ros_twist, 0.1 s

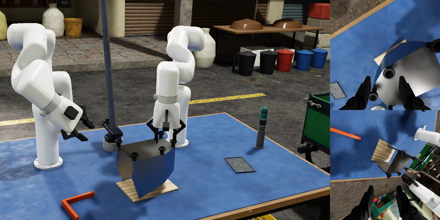R 449 -260 309, 1 70 -71, -50 62 61, 46. L 479 51 248, 1 -1 -100, -45 -89 0, 57. Camera 1766 -601 882, -84 42 -34, 43 90 5

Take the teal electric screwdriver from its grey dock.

right_twist: {linear: {x: 0.000, y: -0.001, z: 0.000}, angular: {x: 0.00, y: 0.00, z: 0.00}}
right_gripper: {position: 0.046}
left_twist: {linear: {x: 0.019, y: 0.205, z: 0.023}, angular: {x: -0.08, y: -0.04, z: 0.87}}
left_gripper: {position: 0.060}
